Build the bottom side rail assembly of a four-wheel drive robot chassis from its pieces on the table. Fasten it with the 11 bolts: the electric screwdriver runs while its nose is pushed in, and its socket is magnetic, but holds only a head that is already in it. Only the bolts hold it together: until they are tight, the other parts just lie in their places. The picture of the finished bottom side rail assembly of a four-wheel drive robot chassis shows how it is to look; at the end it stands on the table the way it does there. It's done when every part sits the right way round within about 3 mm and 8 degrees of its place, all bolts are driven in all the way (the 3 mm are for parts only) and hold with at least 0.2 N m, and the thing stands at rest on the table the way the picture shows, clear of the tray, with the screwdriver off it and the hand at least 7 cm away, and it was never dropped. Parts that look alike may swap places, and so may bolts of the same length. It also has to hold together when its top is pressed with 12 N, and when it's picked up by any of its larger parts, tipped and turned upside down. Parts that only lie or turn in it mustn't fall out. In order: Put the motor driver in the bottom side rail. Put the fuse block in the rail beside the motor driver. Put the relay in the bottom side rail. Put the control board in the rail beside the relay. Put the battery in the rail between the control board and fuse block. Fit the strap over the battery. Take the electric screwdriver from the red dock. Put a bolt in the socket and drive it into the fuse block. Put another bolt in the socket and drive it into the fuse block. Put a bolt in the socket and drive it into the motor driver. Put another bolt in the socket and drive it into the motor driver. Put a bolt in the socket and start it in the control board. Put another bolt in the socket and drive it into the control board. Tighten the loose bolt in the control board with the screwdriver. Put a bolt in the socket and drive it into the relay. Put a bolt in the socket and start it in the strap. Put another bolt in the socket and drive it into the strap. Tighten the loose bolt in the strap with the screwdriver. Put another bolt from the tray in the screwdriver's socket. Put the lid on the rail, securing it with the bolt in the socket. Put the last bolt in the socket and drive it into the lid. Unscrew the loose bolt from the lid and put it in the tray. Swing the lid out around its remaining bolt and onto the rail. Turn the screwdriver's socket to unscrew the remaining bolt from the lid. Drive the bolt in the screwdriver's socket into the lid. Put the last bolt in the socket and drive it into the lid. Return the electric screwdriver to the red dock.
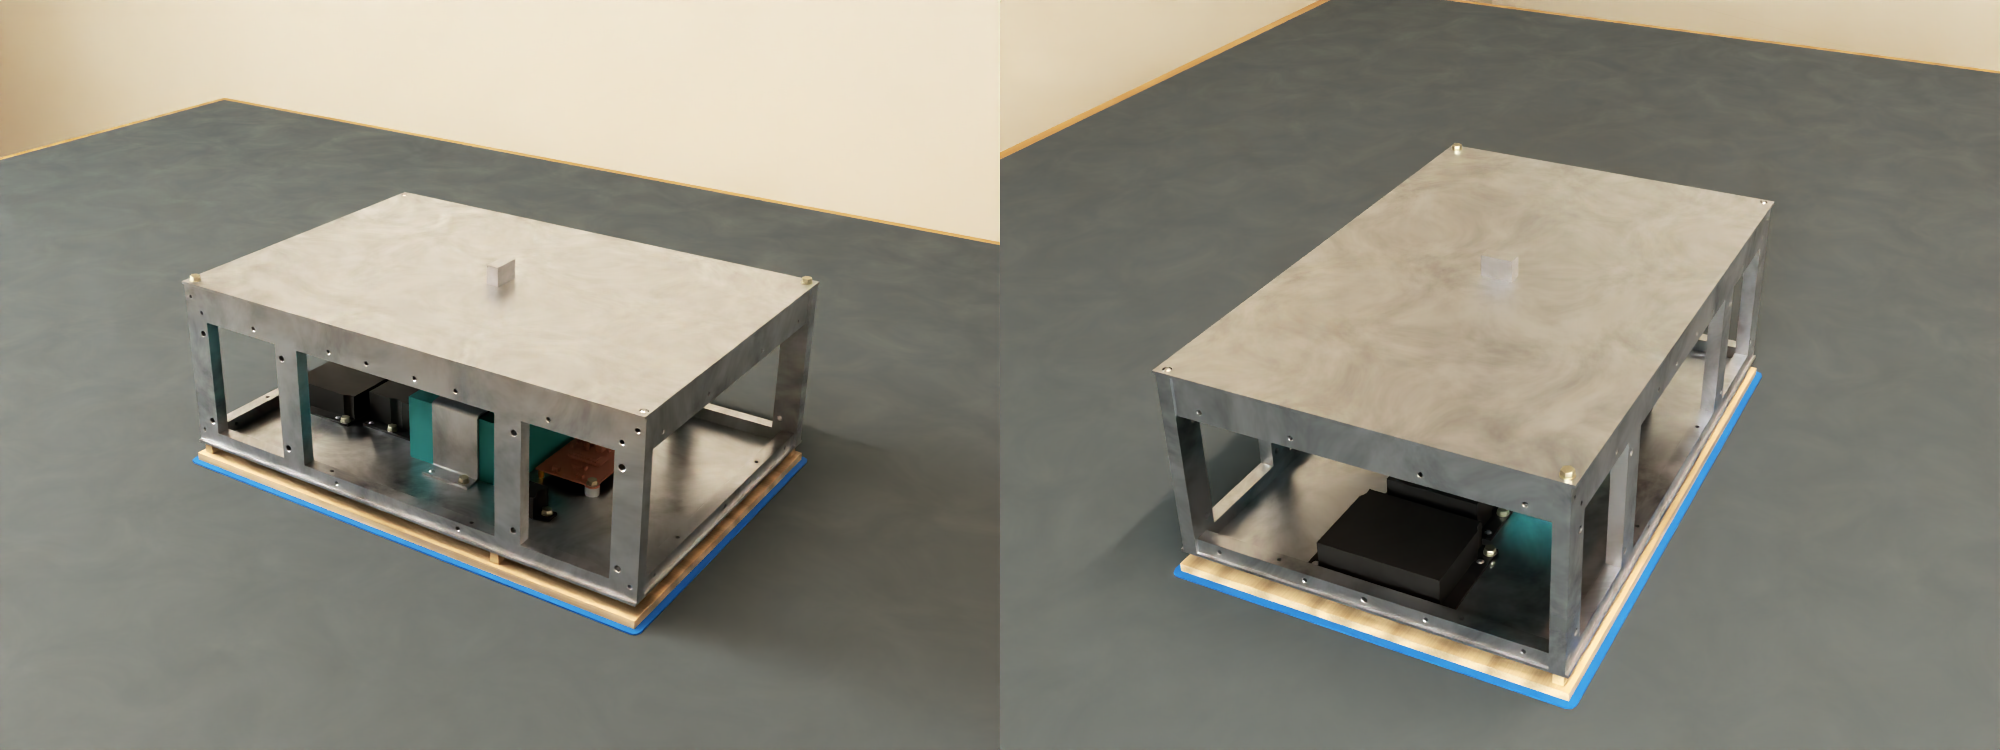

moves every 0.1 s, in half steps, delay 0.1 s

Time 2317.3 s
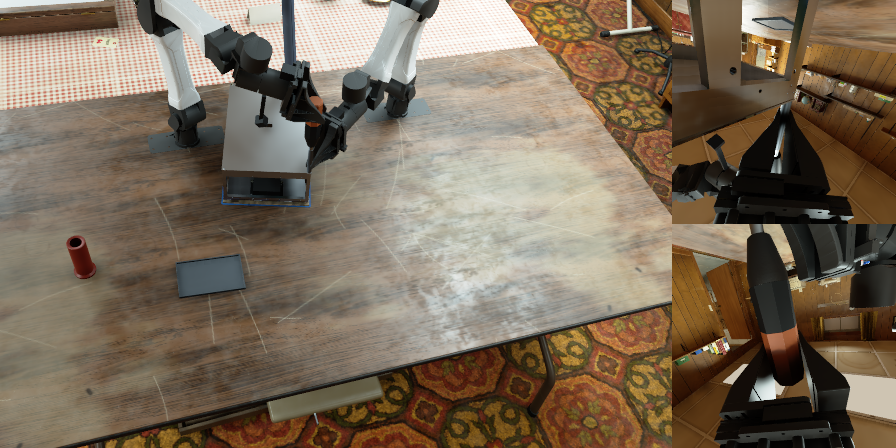C551 R515752526597524491509499600035 L512794528445508417584500445010

hold
hold
hold
hold
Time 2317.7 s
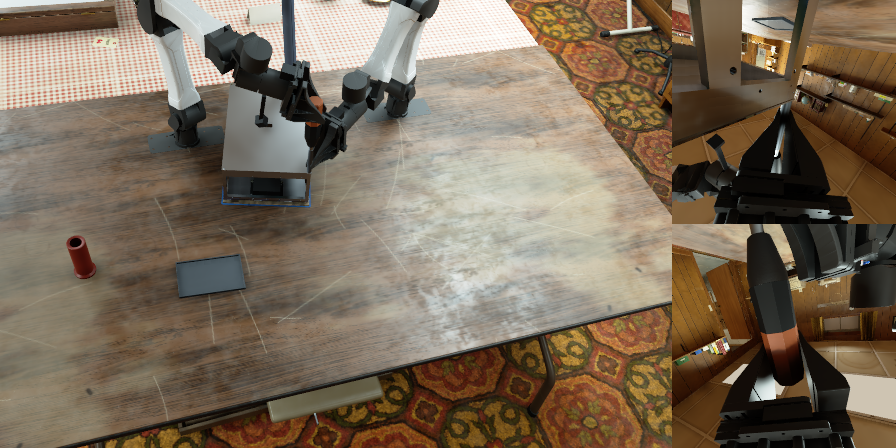C551 R515752526597524492509499600035 L512794528445508417584500445010

hold
hold
hold
hold
